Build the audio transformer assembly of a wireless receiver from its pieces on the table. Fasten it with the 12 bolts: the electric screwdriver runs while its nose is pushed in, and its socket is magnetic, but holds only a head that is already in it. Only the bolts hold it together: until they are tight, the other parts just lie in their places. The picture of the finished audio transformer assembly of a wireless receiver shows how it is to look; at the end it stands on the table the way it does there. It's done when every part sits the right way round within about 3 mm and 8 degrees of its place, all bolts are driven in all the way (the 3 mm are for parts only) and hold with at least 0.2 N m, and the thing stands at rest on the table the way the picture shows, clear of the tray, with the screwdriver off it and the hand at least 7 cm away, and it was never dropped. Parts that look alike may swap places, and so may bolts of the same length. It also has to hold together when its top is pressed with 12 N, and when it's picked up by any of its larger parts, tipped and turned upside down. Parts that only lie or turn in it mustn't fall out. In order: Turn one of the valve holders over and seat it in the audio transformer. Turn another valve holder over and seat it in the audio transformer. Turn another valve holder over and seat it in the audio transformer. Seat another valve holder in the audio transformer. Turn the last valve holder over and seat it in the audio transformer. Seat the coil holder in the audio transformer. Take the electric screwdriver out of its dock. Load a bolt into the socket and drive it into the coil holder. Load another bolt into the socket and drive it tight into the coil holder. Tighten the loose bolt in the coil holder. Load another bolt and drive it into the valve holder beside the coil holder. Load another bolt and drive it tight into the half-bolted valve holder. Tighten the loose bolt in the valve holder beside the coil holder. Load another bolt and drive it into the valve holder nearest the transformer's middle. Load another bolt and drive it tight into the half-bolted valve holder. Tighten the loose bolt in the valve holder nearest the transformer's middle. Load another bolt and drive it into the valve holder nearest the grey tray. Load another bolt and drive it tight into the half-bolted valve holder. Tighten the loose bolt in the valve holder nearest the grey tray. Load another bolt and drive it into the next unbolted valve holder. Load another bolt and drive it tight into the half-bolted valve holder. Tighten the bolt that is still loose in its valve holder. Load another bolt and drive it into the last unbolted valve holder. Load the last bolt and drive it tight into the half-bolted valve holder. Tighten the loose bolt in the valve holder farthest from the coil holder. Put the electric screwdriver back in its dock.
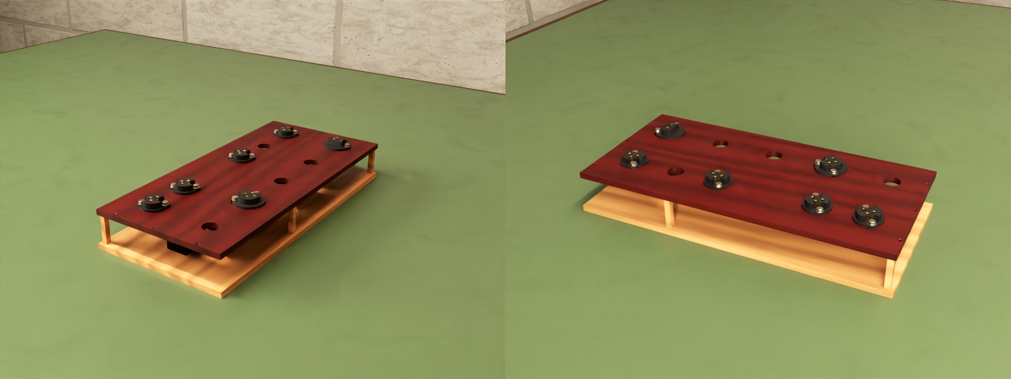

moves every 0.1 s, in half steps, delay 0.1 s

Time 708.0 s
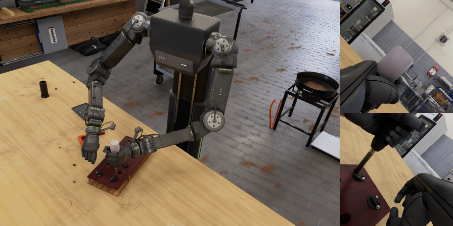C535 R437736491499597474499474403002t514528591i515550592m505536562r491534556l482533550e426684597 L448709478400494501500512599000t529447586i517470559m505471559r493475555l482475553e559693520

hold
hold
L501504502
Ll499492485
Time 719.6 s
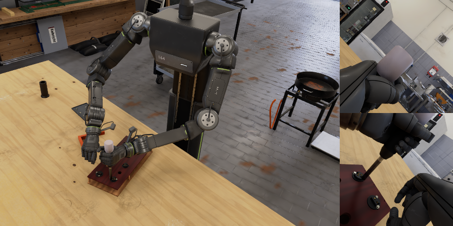C535 R437736491499597474499474403002t514528591i515550592m505536562r491534556l482533550e426684597 L443710478400494500499513599000t529447586i517470559m505471559r493475555l482475553e552692520

hold
L501504502
L501506502
L503508501t500498499
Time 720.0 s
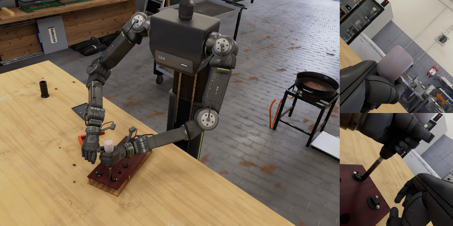C535 R437736491499597474499474403002t514528591i515550592m505536562r491534556l482533550e426684597 L443710478400494500499513599000t529447586i516470559m505471559r493475556l482476553e552692520

L504508503i501491488
L504508503t500497499l500491485
L504508503
Lr499491488
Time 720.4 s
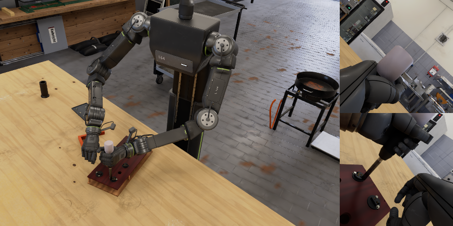C535 R437736491499597474499474403002t514528591i515550592m505536562r491534556l482533550e426684597 L443710478400494500499513599000t530447586i516470559m505471559r493475556l482475553e552692520

Lt499498499
hold
hold
hold
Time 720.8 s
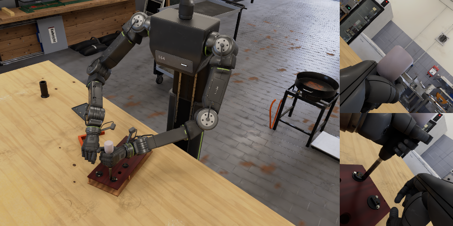C535 R437736491499597474499474403002t514528591i515550592m505536562r491534556l482533550e426684597 L443711478400495500499513599000t530447587i516470559m505471559r493475555l482475553e552692520

hold
hold
hold
hold
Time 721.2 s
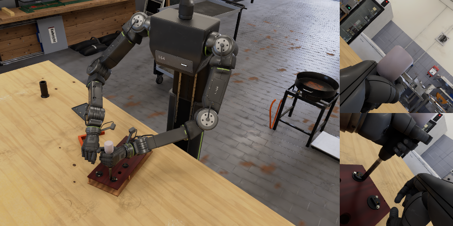C535 R437736491499597474499474403002t514528591i515550592m505536562r491534556l482533550e426684597 L443711478400494500499513599000t530447587i516470559m505471559r493475555l482475553e552692520

Li502491488
hold
Lr498490488
hold
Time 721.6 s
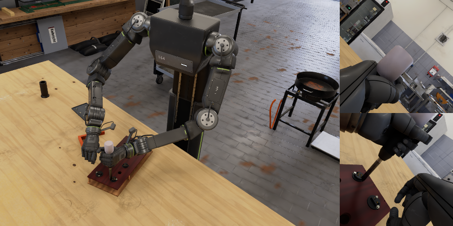C535 R437736491499597474499474403002t514528591i515550592m505536562r491534556l482533550e426684597 L443711478400494499499513599000t530447587i517470559m505471559r493474556l482475554e552692520

Li501491488
Lm499492490
hold
hold
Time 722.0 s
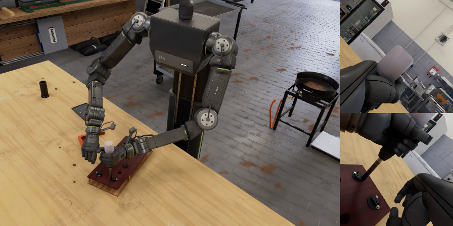C535 R437736491499597474499474403002t514528591i515550592m505536562r491534556l482533550e426684597 L443711478400494500499513599000t530447587i517470559m505471559r492475555l482475554e552692520

hold
hold
hold
hold
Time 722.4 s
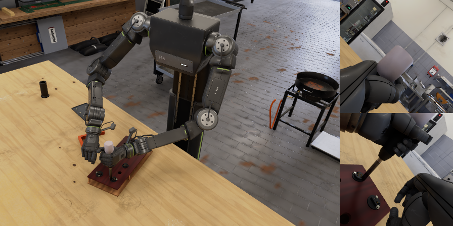C535 R437736491499597474499474403002t514528591i515550592m505536562r491534556l482533550e426684597 L443711478400494500499513599000t530447587i517470559m504471559r492475555l482475554e552692520

L504502500m500492489
L504498500
L507494501
L507492501
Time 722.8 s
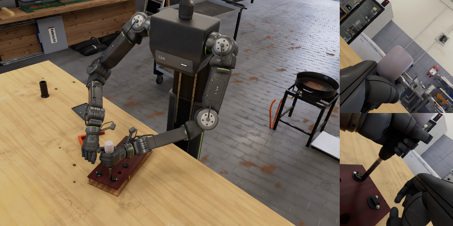C535 R437736491499597474499474403002t514528591i515550592m505536562r491534556l482533550e426684597 L443710478400494500499512599000t530447587i517470559m505471559r492475555l482475554e552692520

L506492499501496502500r499490488
L504494500501492502500
L504494498
L503492501500494500500
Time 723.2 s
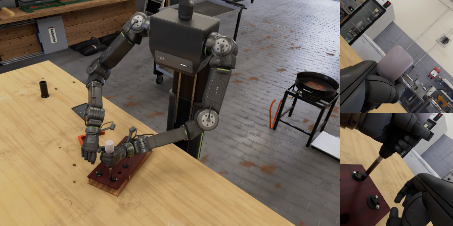C535 R437736490500597474499474403002t514528591i515550592m505536562r491534556l482533550e426684597 L443710477400493497496512599000t530447587i517470559m505471559r492475555l482475554e553693521

L503490501i500491488
L501490502
hold
Li501491488
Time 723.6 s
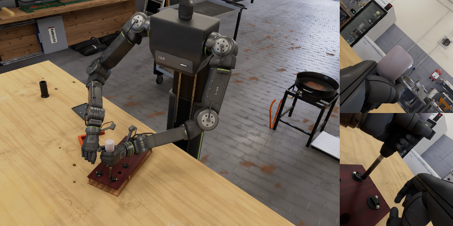C535 R437736491499597474499474403002t514528591i515550592m505536562r491534556l482533550e426684597 L443708477400493495495512599000t529447587i516470559m505471559r492475555l482475554e553693522

hold
Lt499497498
hold
hold
Lt499497498m500492490l500492484
Lt499496497
hold
hold
hold
hold
Li502491488
Lt498496498
Lt499497499
Lt499499500
hold
hold
Li501491488r499490488
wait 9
Lm499491490
hold
hold
hold
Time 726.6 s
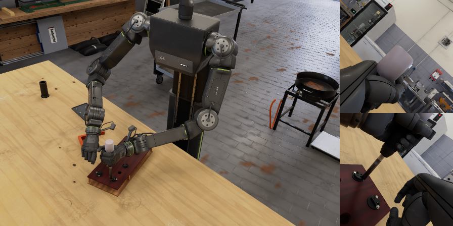C535 R437736491499597474499474403002t514528591i515550592m505536562r491534556l482533550e426684597 L443708477400493495494512599000t529447587i517470559m504471559r493475555l482475553e553693522

hold
hold
hold
hold
Lm500491490
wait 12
Lm500492490
hold
Li500491488
hold
hold
hold
Li501491488
hold
R503494501 L501490502t500497498
R503486501 L500482500
R503472501 L501468502
R504460503 L502458504t499497498
R504458503 L504456503498500501500t499496498
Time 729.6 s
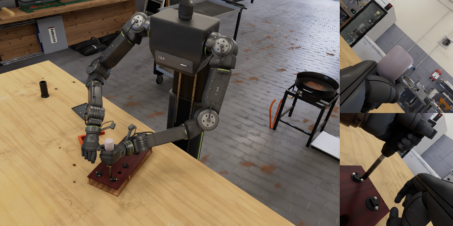C535 R437734490499597474499474403002t514528591i515550592m505536562r491534556l482533550e426684597 L443706477400493495494512599000t530446586i516470559m505471559r493475555l482475553e553693522

R503464501 L504462503i502491488
R502476499 L503474501
hold
Lt499498499
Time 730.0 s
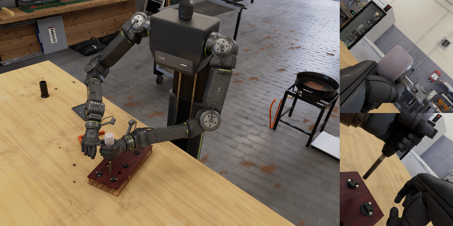C535 R437728491499597474499474403002t514528591i515550592m505536562r491534556l482533550e424682598 L443700477400493495494512599000t530446586i517470559m505471559r493475555l482475553e555694522

Lt499499499
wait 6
Li501491488
B500499501
B497493504
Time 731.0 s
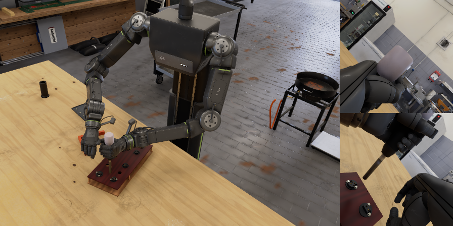C535 R437728490499597474499474403002t514528591i515550592m505536562r491534556l482533550e424682597 L443700477400492495494512599000t530447586i517470559m505471559r493475555l482475553e555694522

B493483511
B489472519
B485461525
B482453530
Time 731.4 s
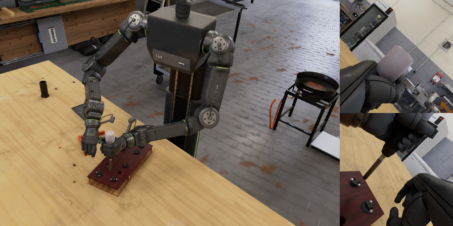C535 R437728494500597474503474403002t514528591i515550592m505536562r491534556l482533550e420682600 L443700480401492491490512599000t530447586i517470559m505471559r493475555l482475553e553694529

R498498505 B480446535
B479442538
B478440539
B478441539
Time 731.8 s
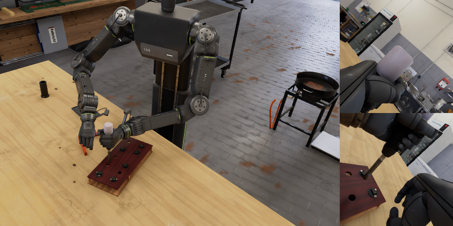C535 R432728504503597474514474404002t514528591i515550592m505536562r491534556l482533550e405682607 L440700492402492481480512597000t530447586i517470559m505471559r493475555l482475553e545694550

B479444537
B481449534
Li500491488 B483456529
B486465523
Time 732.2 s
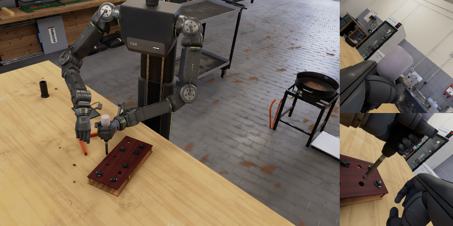C535 R426728513506597475524474406002t514528591i515550592m505536562r491534556l482533550e388682613 L435700502405493470469513594000t530447586i517470559m505471559r493475555l482475553e533694572

B490476516
B495487508
Lt499498499
hold
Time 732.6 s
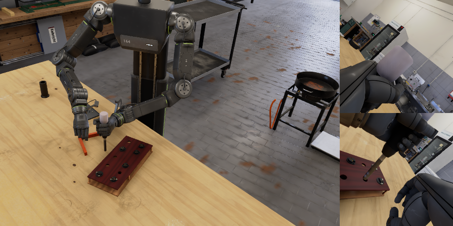C535 R424728517507597475528474408002t514528591i515550592m505536562r491534556l482533550e381682615 L433700506406493466465512593000t530447586i516470559m505471559r493475555l482475553e528694581

Lt499497499i501491487
Ll499492484
Lt499497498
hold
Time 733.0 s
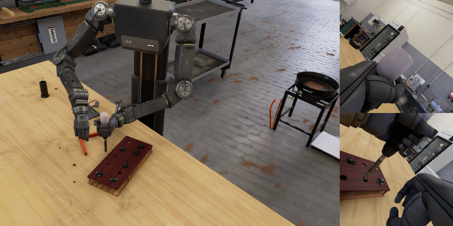C535 R425728516507597475528474407002t514528591i515550592m505536562r491534556l482533550e380682615 L434700505406492466465512593000t529447587i516470559m505471559r493475555l482476553e527694581

Lt499496498
Lt499497498i502491488
Lt499498499
Lt499499499l500491484
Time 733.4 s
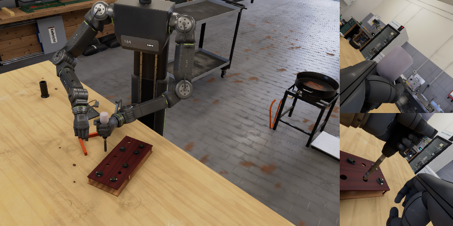C535 R424728516507597475528474407002t514528591i515550592m505536562r491534556l482533550e380682615 L434700505406492466465512593000t530446586i517470559m505471559r493475555l482476553e527694581

hold
hold
hold
hold
Li501491488
hold
hold
hold
hold
Ll500491484
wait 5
R501498506500498500500 L505496504r498491488
R495502516502494499500 L514496511504496503500
R488506533504488500500 L530496518509492509500
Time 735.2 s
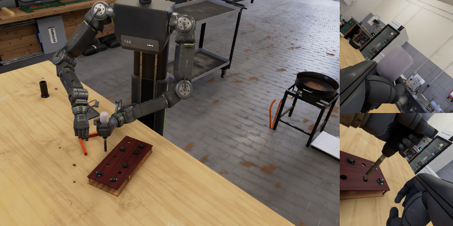C535 R424728517507597475528474407002t514528591i515550592m505536562r491534556l482533550e380682615 L434700506406492466465512593000t530447586i517470559m505471559r492475555l482475553e528694581

R479512556509480500500 L549496533514486518500
R470516576511474499500 L566494545518482522500
R463520589513468498500 L576492551520480526500
R459522595514466497500 L580490551522478529500r499490489
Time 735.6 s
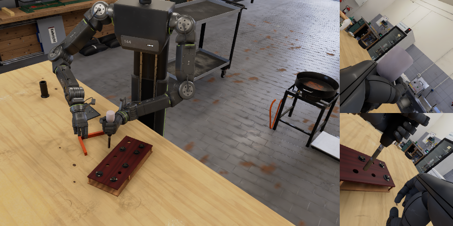C535 R421730524509597480537478410002t514528591i515550592m505536562r491534556l482533550e374678619 L441699510409488459459503591000t530447586i517470559m505471559r492475555l482475553e532697588

R457524596515464499500 L581494548523478531500
R456526594517464498500 L580496547524476530500
R457524592517464498500 L581494548524476530500
R460524593517464498500 L579492549524476530500
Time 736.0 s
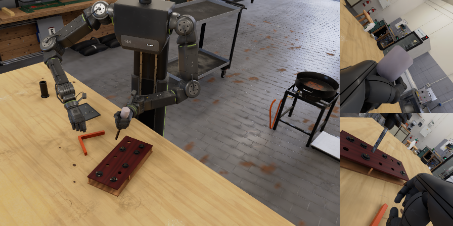C535 R415734538513599488552483416002t514528591i515550592m505536562r491534556l482533550e363668625 L453698517417481448450486585000t530447586i517470559m505471559r492475555l482475553e540701600

R462526592515464499500 L582494550523476531500
R465526594514464497500 L582500550523476531500
R463524595514464497500 L582512550523476531500
R463522598516462496500 L581526548523476531500
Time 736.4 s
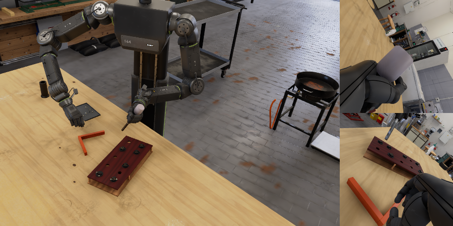C535 R407739556515599501570491429002t514528591i515550592m505536562r491534556l482533550e359664631 L468697525430475433443462573000t530447586i517470559m505471559r492475555l482475553e546703612

R460520597517462498500 L580546547524476530500
R460520597517462498500 L580560547524476530500l500491485
R460520597515464499500 L581568548524476530500r499490489
R460524597515464499500 L581570548524476530500
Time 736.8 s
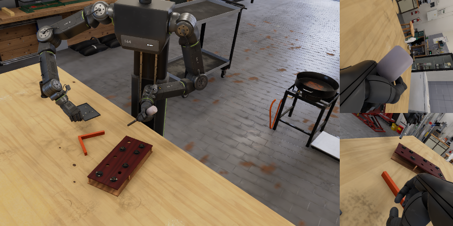C535 R401742572514598513583495445002t514528591i515550592m505536562r491534556l482533550e357662638 L482704533444474421443443559000t530447586i517470559m505471559r492475555l482475553e552702623

R463526598515464499500 L582574550524476530500
R463528598517462498500 L582576550524476530500
R461526599517462498500 L582576550524474530500
R461524594515464499500e496492509 L581572548524476530500i501490489
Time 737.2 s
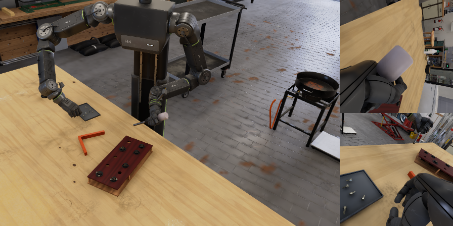C535 R395746587512597522592498461002t514528591i515550592m505536562r491534556l482533550e356661642 L494715540458477412447428545000t530447586i517470559m505471559r492475556l482475553e557699634

R463522591515466499500 L580568547524476528500
R470518581513468500500 L573560541522478525500m499492489
R477514564512474501500 L557548532519482519500r500490488
R485508546509482500500 L539532523514488513500
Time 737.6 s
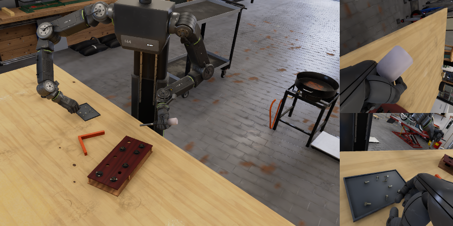C535 R387751604507594533598499482002t514528591i515550592m505536562r491534556l482533550e356660644 L510728548475484404457414526000t529447586i517470559m505471559r492474556l482475553e562695642

R490504525 L522518511
hold
R500500504
L501498502m500492490l499492485
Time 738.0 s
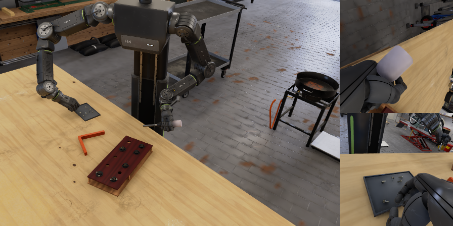C535 R385752610504593537599500490002t514528591i515550592m505536562r491534556l482533550e356660644 L514733551481488403461410519000t529447586i517470559m504471559r493474556l482475553e563694644

Lr499491488
Li501491488
hold
L501498502501500502500r498490488
hold
hold
hold
Ll500491485
hold
hold
hold
Lr499490489
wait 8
Lr500490488
hold
Ll500491484
hold
hold
hold
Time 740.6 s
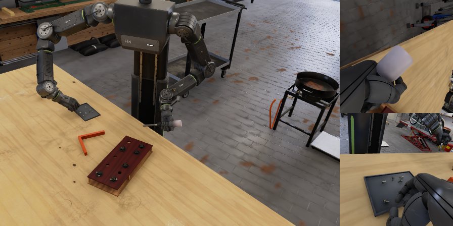C535 R385752610504593537599500490002t514528591i515550592m505536562r491534556l482533550e356660644 L514733551481488403461410519000t529447586i516470559m505471559r493475555l482475553e563694644

Lr499490488
Lm500491490
R506502508
R512506514500502500500 Lr498491488
R520512521500504500500
R522516525500506500500
R519518519
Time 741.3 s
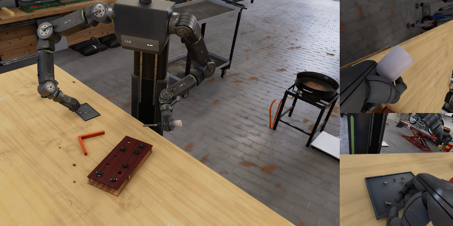C535 R386753612504593537599500489002t514528591i515550592m505536562r491534556l482533550e356660645 L514733551481488403461410519000t529447586i516470559m505471559r492475555l482475553e563694644

R512516514
R505514506
R503512501t500502500i500497500
R502510499t500505500i500495500 Lr499490489
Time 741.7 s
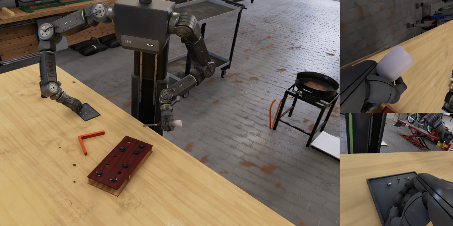C535 R388756614505593537599500487002t514528591i515550592m505536562r491534556l482533550e356661646 L514733551481488403461410519000t529447586i516470559m505471559r492475555l482475553e563694644

R502508499i500495500
Rt501504500i501494500
Rt500503500i501495499
Rt500500499i501497498
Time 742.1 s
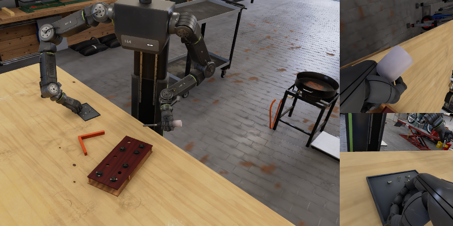C535 R389757614505593537599500487000t515533590i515546593m505536562r491534556l482533550e357662645 L515733551481488403461410519000t529447586i516470559m505471559r492475555l482475553e563694644

Rt499501499m500500499r500500498l501500498 Ll500492485
Rm500500498
Rr500500498
Ri500499500m500500498r500501498l500500499
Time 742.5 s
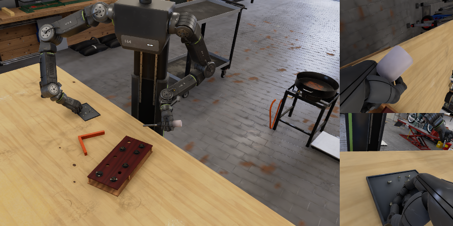C535 R389757614505593537599500487000t515533590i516544591m505536561r491534554l482533549e357663645 L515733551481488403461410519000t529447586i516470559m505471559r492475556l482475553e563694644

R502502504
Rl500500499
Rt500501500
hold
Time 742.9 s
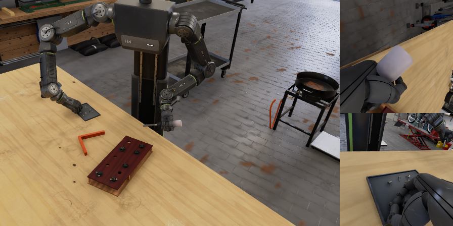C535 R389757614505593537599500487000t515533590i516544592m505536559r491534552l482533548e357663645 L515733551481488403461410519000t529447586i516470559m505471559r492475556l482475553e563694644

R501500502
hold
hold
Li502491488
